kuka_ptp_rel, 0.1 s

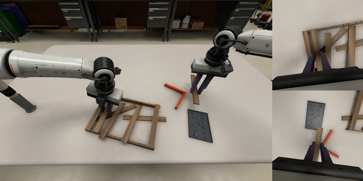R joints 104 48 -112 87 -80 79 -128, 515 -298 92, -1 0 -100, 26 97 0, 24. L joints 94 29 -107 106 -96 85 62, 432 145 41, 5 19 -98, -25 -95 -19, 24. Torso joints 294. Base. Head 0 48. Camera 149 0 501, 67 0 -74, 0 -100 0

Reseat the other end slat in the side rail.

R: PTP_REL {A1 -0.21, A2 -0.01, A3 -0.04, A4 -0.07, A5 -0.09, A6 -0.20, A7 -0.05}
R: GRIP(0.0)
L: PTP_REL {A1 -0.23, A2 -0.08, A3 -0.04, A4 -0.13, A5 -0.20, A6 -0.08, A7 0.01}
L: GRIP(0.0)
SET_torso({t1 1.7})
